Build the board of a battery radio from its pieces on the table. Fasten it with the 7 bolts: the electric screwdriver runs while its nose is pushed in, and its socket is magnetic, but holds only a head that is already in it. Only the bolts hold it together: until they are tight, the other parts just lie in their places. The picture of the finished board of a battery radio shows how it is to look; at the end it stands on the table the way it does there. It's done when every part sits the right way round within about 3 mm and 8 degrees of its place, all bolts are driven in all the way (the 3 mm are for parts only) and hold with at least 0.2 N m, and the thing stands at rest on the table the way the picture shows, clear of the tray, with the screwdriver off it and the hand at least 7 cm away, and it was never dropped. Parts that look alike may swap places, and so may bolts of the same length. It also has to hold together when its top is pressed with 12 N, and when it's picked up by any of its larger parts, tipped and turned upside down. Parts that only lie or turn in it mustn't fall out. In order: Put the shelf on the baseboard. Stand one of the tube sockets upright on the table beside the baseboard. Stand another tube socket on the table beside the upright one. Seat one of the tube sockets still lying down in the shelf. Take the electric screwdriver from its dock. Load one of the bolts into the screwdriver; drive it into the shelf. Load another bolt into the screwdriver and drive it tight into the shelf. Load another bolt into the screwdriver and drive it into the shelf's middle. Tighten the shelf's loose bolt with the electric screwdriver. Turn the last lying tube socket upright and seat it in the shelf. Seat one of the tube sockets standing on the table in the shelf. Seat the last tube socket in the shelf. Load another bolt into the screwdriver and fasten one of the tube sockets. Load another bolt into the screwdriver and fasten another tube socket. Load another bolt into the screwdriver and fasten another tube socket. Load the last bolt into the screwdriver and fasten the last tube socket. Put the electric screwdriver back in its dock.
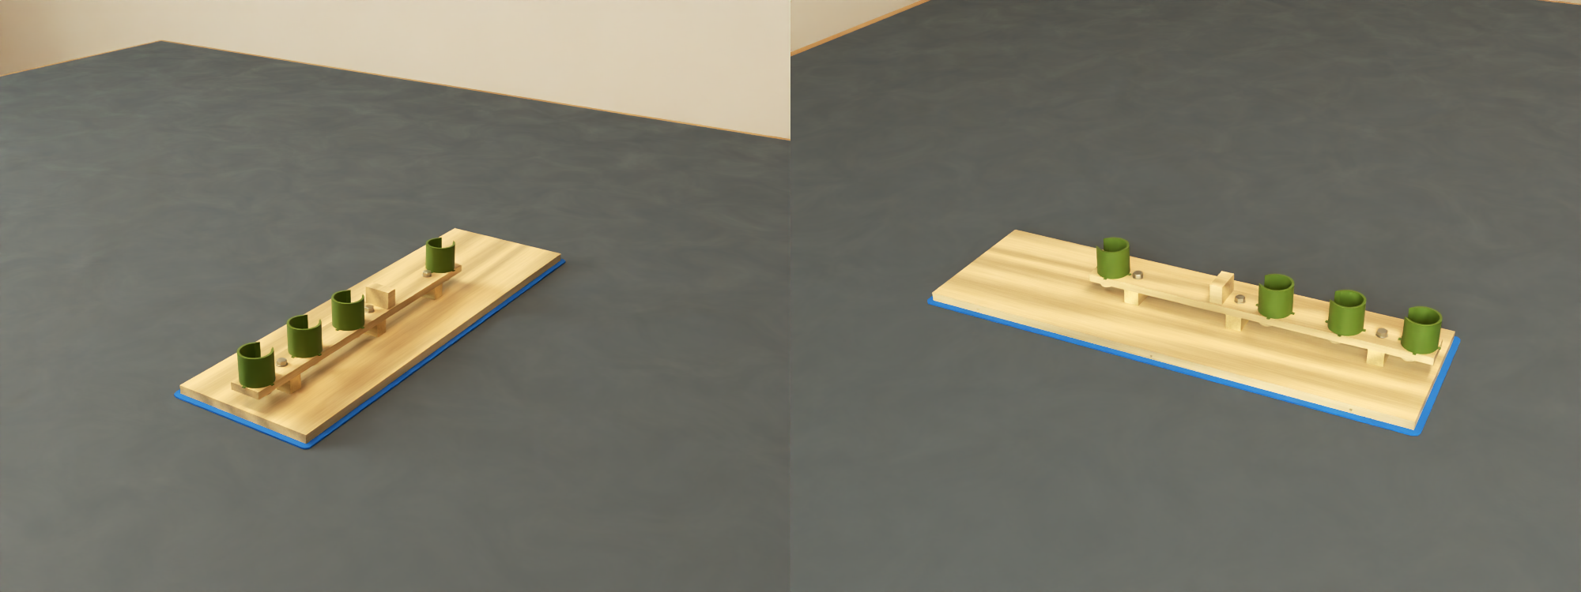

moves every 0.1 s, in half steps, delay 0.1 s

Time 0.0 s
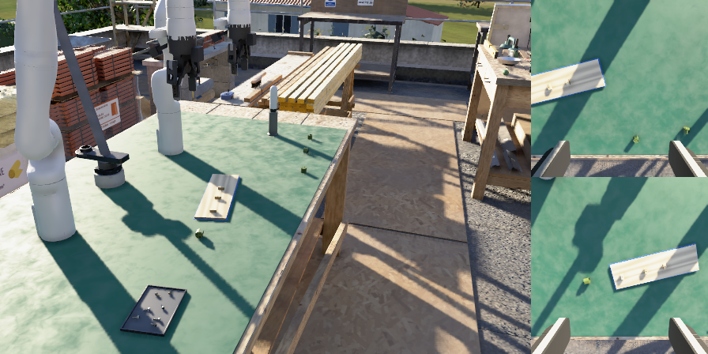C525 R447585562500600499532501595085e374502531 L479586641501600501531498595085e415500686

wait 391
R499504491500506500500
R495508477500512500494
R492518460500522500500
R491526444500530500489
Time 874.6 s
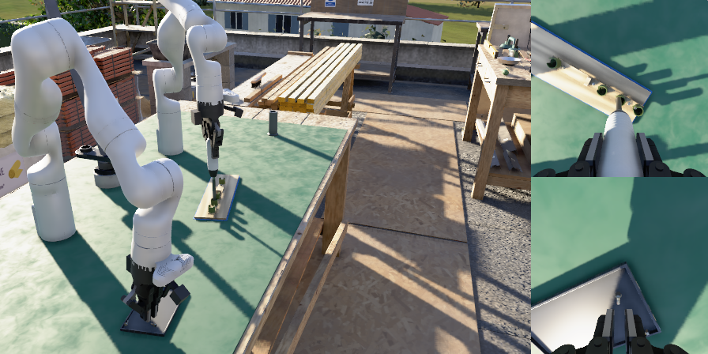C525 R441668441486598511441501419010e402538464 L463628567502600498544497410032e429519632

hold
hold
hold
L497510501500502500500
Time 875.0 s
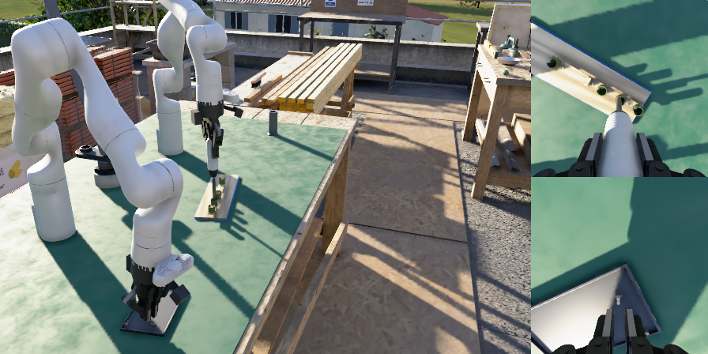C525 R441668441486598511441501419010e402538464 L463628567502600498544497410032e429519632

hold
hold
L500512500
hold
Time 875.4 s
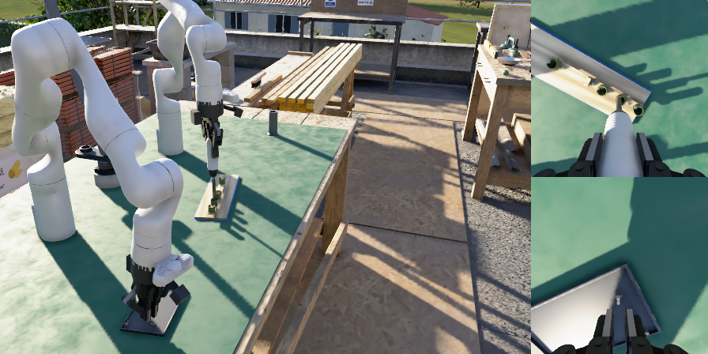C525 R441668441486598511441501419010e402538464 L463628567502600498543497410032e429519632

hold
hold
hold
hold
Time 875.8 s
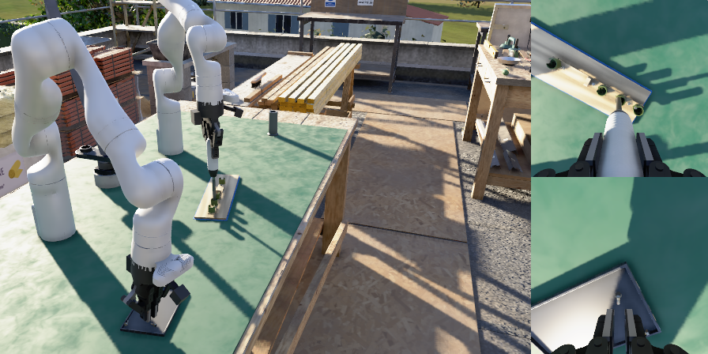C525 R441668441486598511441501419010e402538464 L463628567502600498543497410032e429519632

hold
hold
hold
L499512502500502500500
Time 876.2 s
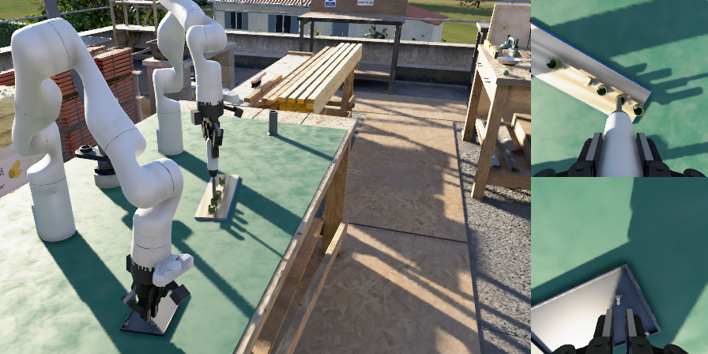C525 R441668441486598511441501419010e402538464 L463628567502600498543497410032e429519632

hold
hold
hold
hold
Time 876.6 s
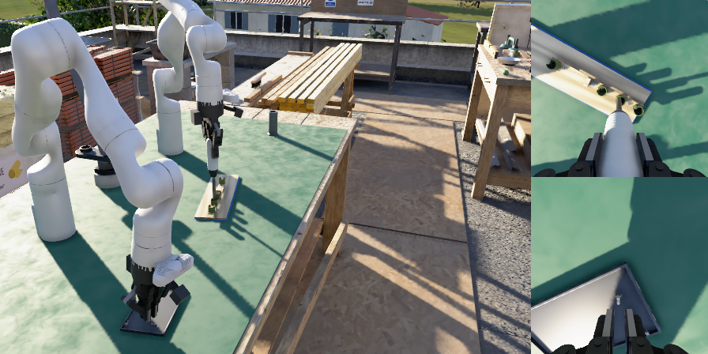C525 R441668441486598511441501419010e402538464 L463628567502600498542497410032e429519632

hold
hold
hold
hold
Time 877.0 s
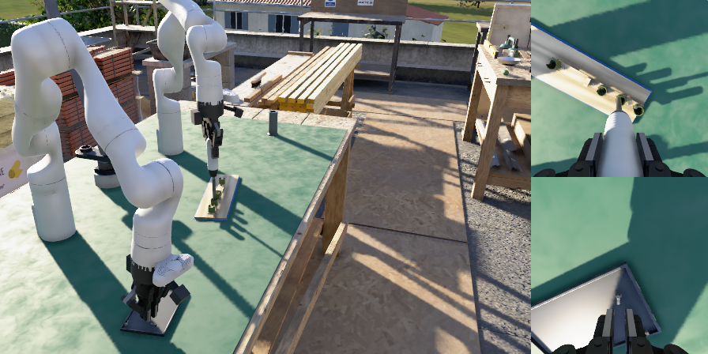C525 R441668441486598511441501419010e402538464 L463628567502600498543497410032e429519632

L499512502500502500500
hold
hold
hold
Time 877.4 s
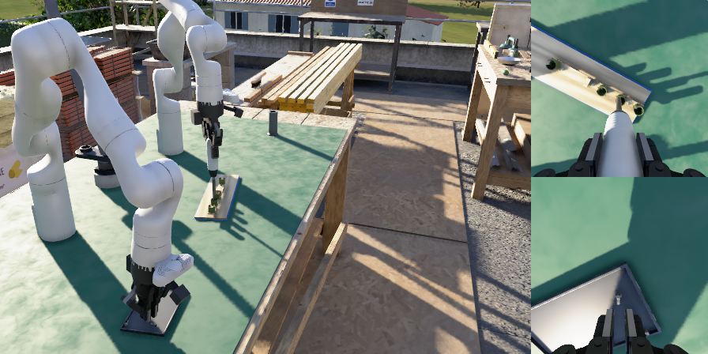C525 R441668441486598511441501419010e402538464 L463628567502600498542497409032e429519632

hold
hold
hold
hold
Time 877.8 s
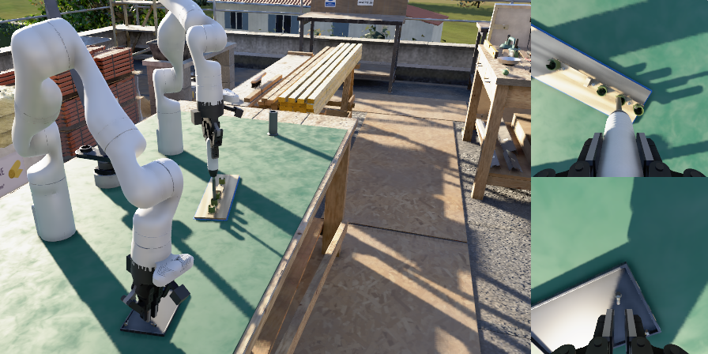C525 R441668441486598511441501419010e402538464 L463628567502600498542497409032e429519632

hold
L497512501500502500500
hold
hold
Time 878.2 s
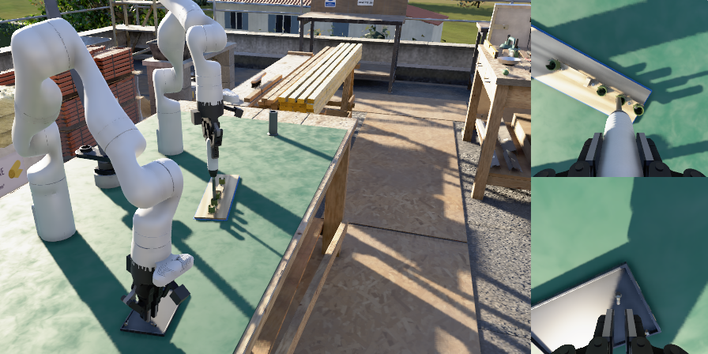C525 R441668441486598511441501419010e402538464 L463628567502600498541497409032e429519632

hold
hold
hold
hold
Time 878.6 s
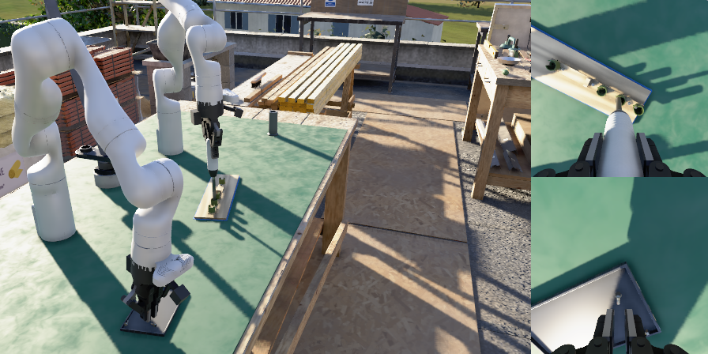C525 R441668441486598511441501419010e402538464 L463628567502600498541497409032e429519632

hold
L499512502
hold
L499512502499502502500
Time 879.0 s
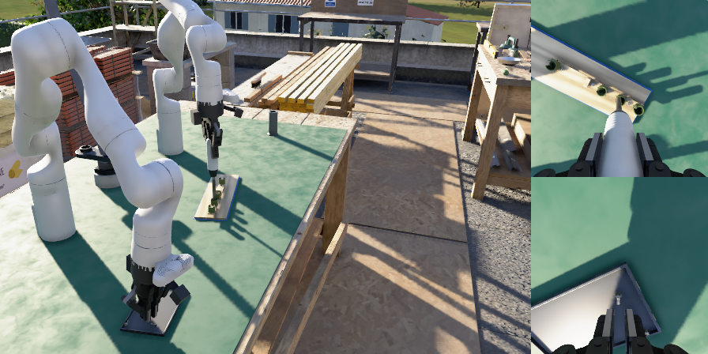C525 R441668441486598511441501419010e402538464 L463628567502600498541497409032e429519632

hold
hold
hold
hold
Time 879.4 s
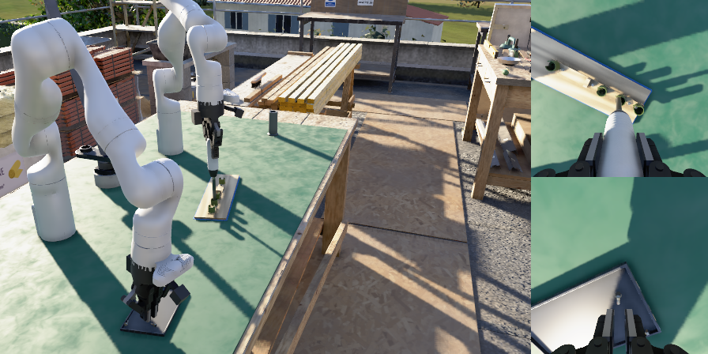C525 R441668441486598511441501419010e402538464 L463628567502600498540497409032e430519632

hold
L498510499
hold
L497512501
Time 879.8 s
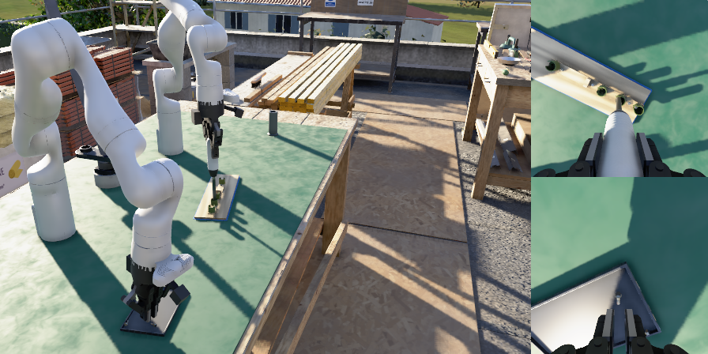C525 R441668441486598511441501419010e402538464 L464628567502600498540497409032e430519632

L497512501500502500500
hold
hold
hold
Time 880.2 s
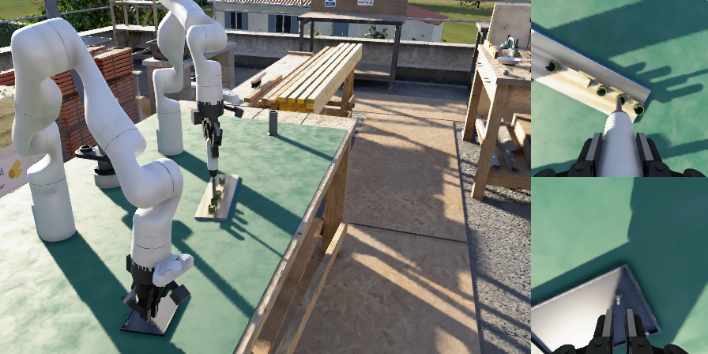C525 R441668441486598511441501419010e402538464 L463628567502600498540497408032e430519632

hold
hold
hold
hold
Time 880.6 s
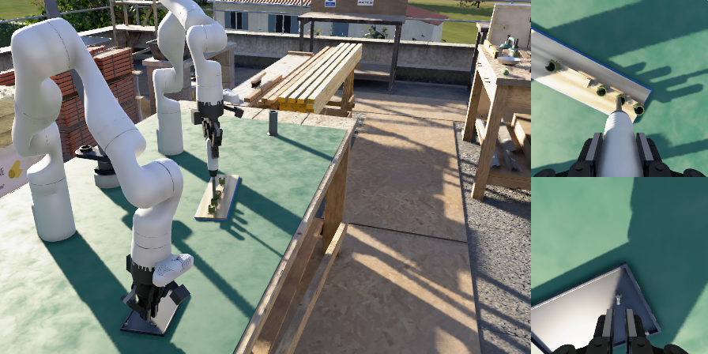C525 R441668441486598511441501419010e402538464 L463628567502600498540497408032e430519632

hold
hold
hold
hold
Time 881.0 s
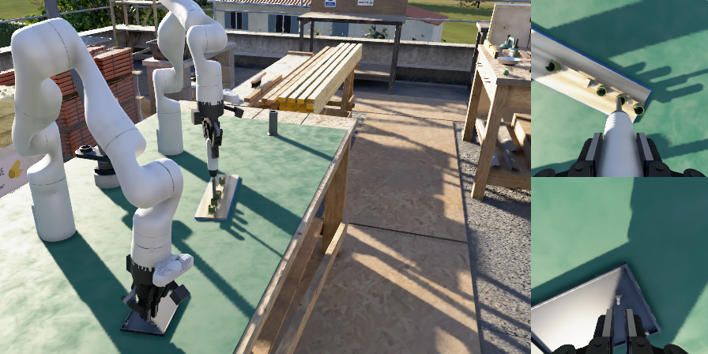C525 R441668441486598511441501419010e402538464 L463628567502600498540497408032e430519632

hold
hold
hold
hold
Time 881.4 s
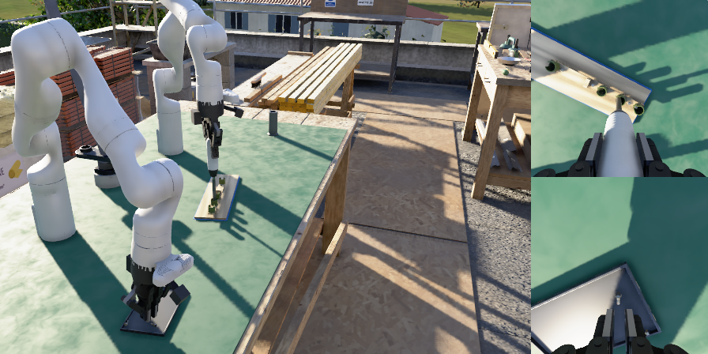C525 R441668441486598511441501419010e402538464 L463628567502600498540497408032e430519632

hold
hold
hold
L500512500
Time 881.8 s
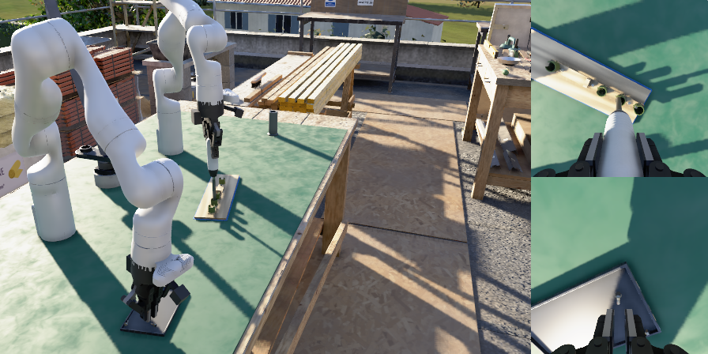C525 R441668441486598511441501419010e402538464 L463628567502600498540497408032e430519632

L502512501
L501512503
L501512504
L496512505
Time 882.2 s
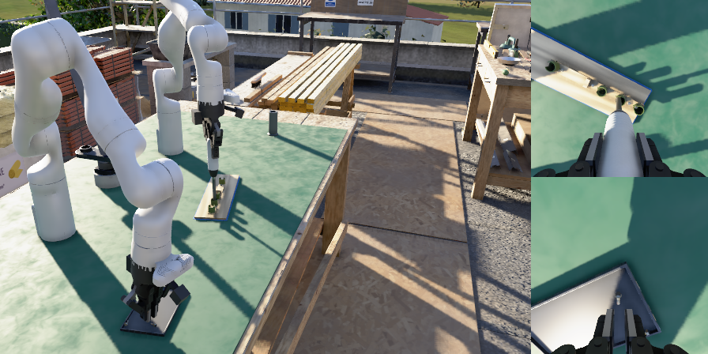C525 R441668441486598511441501419010e402538464 L464628567501600498540497408032e430519632

hold
L496512501
L496510499
hold
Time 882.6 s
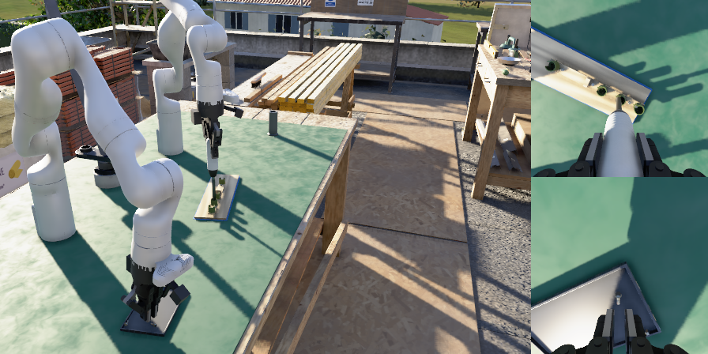C525 R441668441486598511441501419010e402538464 L463628567502600498540497408032e430519632

L499512497
hold
L501512498
L502512501
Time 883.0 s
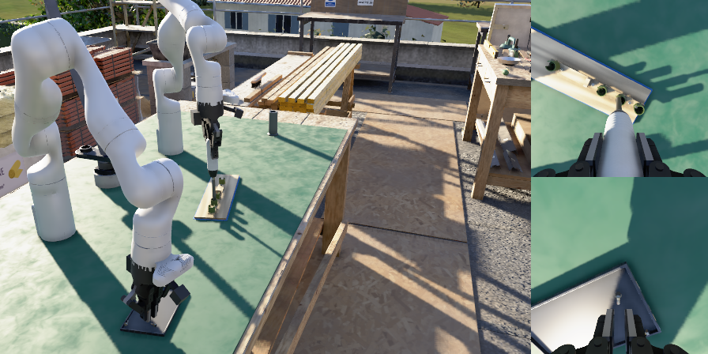C525 R441668441486598511441501419010e402538464 L463628567502600499540498408032e430519631

L503510503
L501510504
hold
L497512501
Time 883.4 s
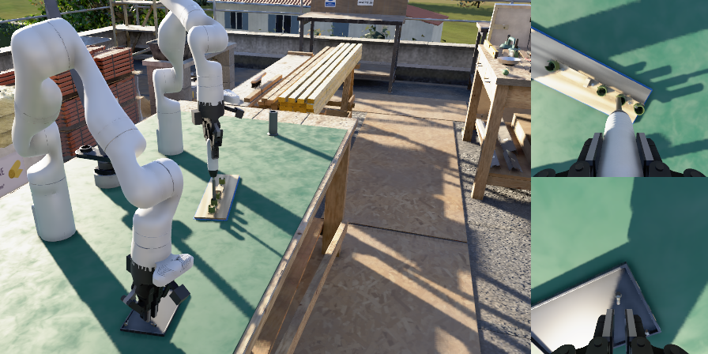C525 R441668441486598511441501419010e402538464 L463628567501600498540497408032e430519632

hold
hold
hold
hold
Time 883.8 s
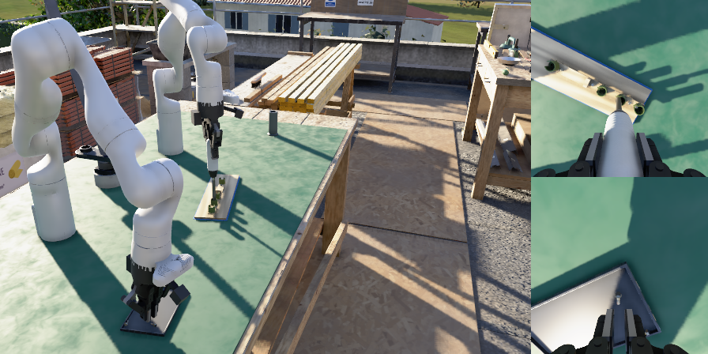C525 R441668441486598511441501419010e402538464 L463629567502600498540497408032e430519632

hold
hold
L500512500
hold
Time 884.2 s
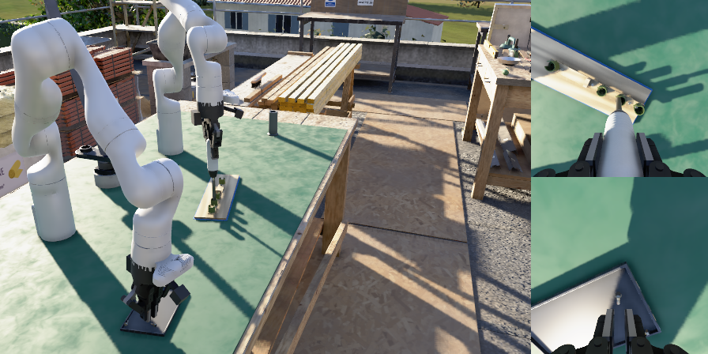C525 R441668441486598511441501419010e402538464 L463629567501600498540497408032e430519632

hold
hold
L499510502500502500500
hold
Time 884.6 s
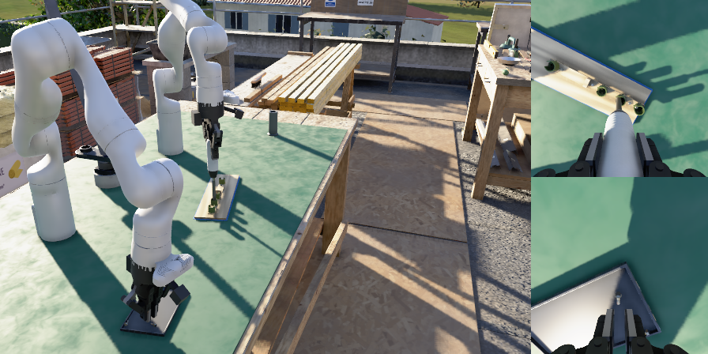C525 R441668441486598511441501419010e402538464 L463629567501600498539498408032e430519632

L499512502
hold
hold
hold
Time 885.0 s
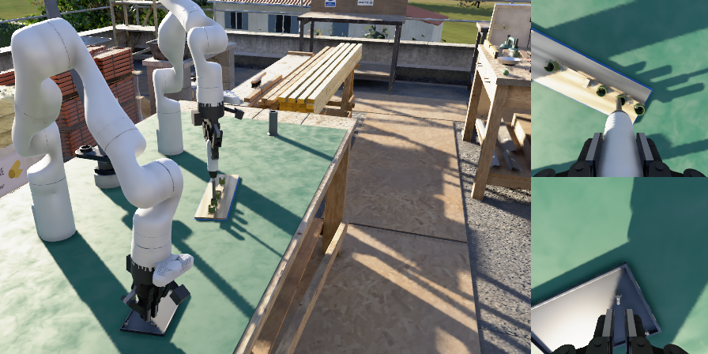C525 R441668441486598511441501419010e402538464 L463629567501600498539498408032e430519632

hold
hold
L497512501500502500500
hold
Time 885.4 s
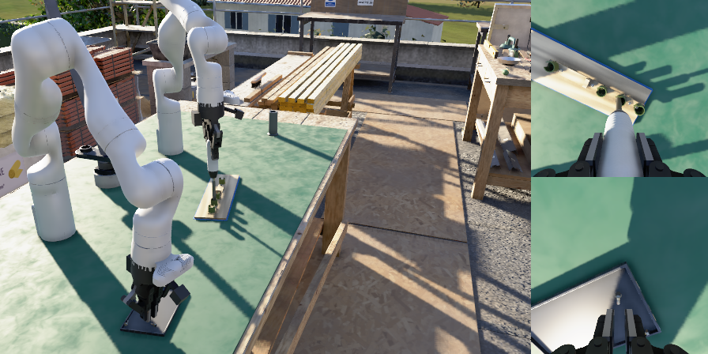C525 R441668441486598511441501419010e402538464 L463629567501600498538497408032e430519632

hold
hold
hold
hold
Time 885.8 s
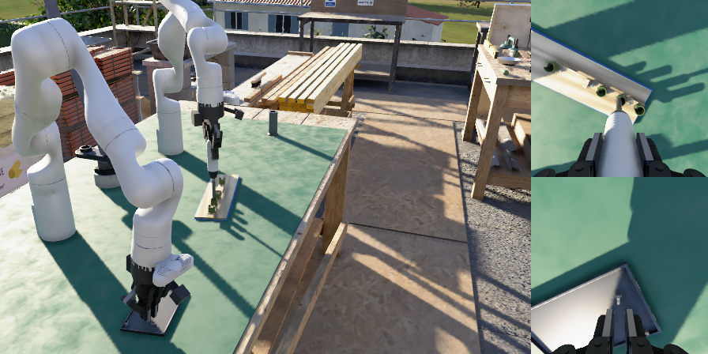C525 R441668441486598511441501419010e402538464 L463629567501600498538497408032e430519632

hold
L500512500
L500512500500502500500
hold
L497512501
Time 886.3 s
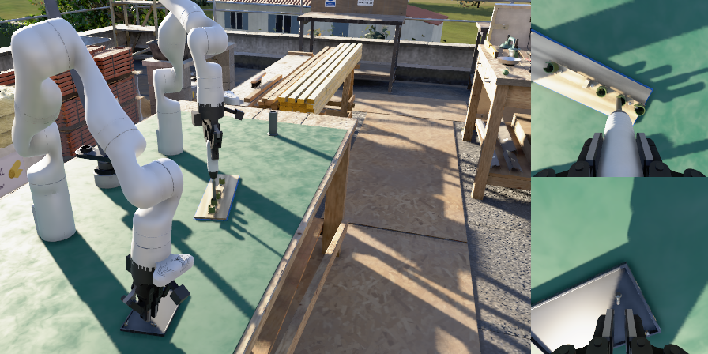C525 R441668441486598511441501419010e402538464 L464629567501600498537498407032e430519632

hold
hold
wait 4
L499512502500502500500
hold
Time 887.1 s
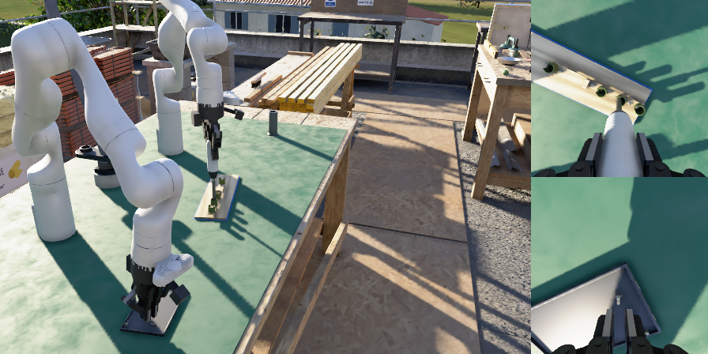C525 R441668441486598511441501419010e402538464 L463629567501600498537498407032e430519632

hold
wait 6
L497510501500502500500
hold
L497512501
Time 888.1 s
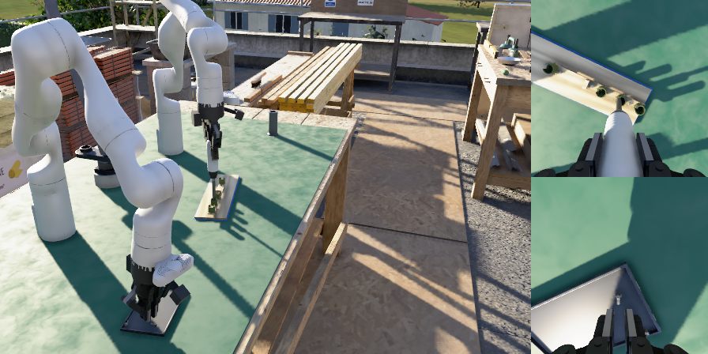C525 R441668441486598511441501419010e402538464 L463629567501600498536497407032e430519632

hold
hold
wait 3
L500512500500502500500
hold
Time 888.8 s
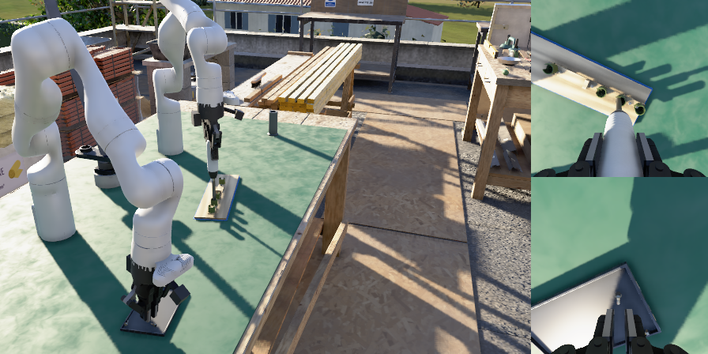C525 R441668441486598511441501419010e402538464 L463629567501600498536497407032e430519632

hold
hold
hold
hold
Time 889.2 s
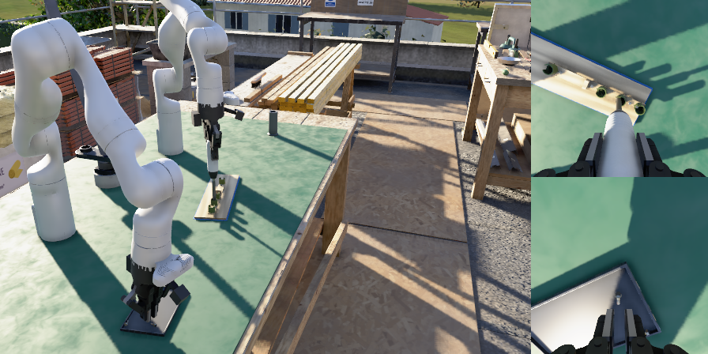C525 R441668441486598511441501419010e402538464 L463629567501600498535498406032e430519632

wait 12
L499512502498502499500
hold
hold
hold
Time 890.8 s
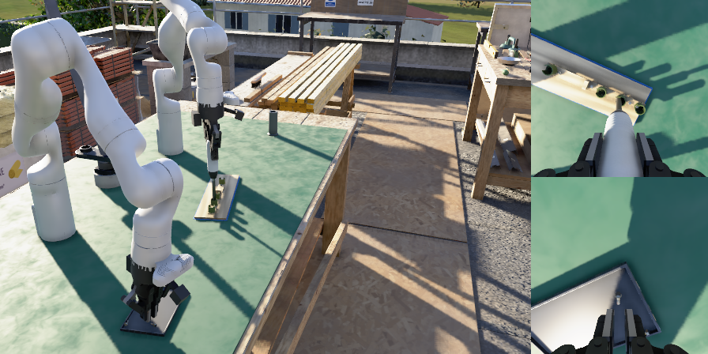C525 R441668441486598511441501419010e402538464 L463630567501600497535497406032e430519632

hold
hold
L498510499
L500506500
